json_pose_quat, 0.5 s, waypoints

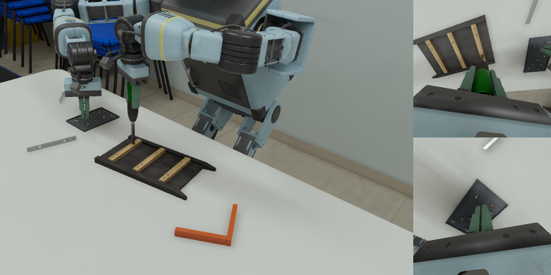R 456 -224 794, 0 0 -100, 79 -62 0, 2. L 456 3 921, 0 1 -100, -34 -94 -1, 31. Base. Camera 1222 830 1461, -70 -51 -50, -62 78 8
{"right": {"position": [0.456, -0.224, 0.794], "rotation": [0.000, 0.899, 0.437, -0.003], "gripper": 0.002}, "left": {"position": [0.456, 0.003, 0.921], "rotation": [0.003, -0.985, 0.170, -0.002], "gripper": 0.031}, "base": [0.000, 0.000, 0.000]}

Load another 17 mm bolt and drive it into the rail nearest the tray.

{"right": {"position": [0.456, -0.225, 0.794], "rotation": [0.000, 0.899, 0.437, -0.004], "gripper": 0.000}, "left": {"position": [0.456, 0.003, 0.924], "rotation": [0.002, -0.985, 0.172, 0.000], "gripper": 0.000}}
